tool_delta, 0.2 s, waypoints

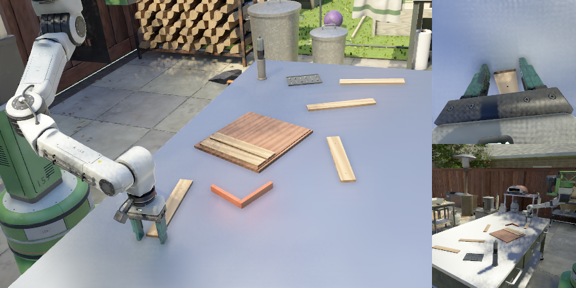R -254 787 913, 0 100 0, -96 0 30, 58. Base. Camera 1559, -5 50 87, 99 10 0

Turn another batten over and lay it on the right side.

R488500493 B500500500
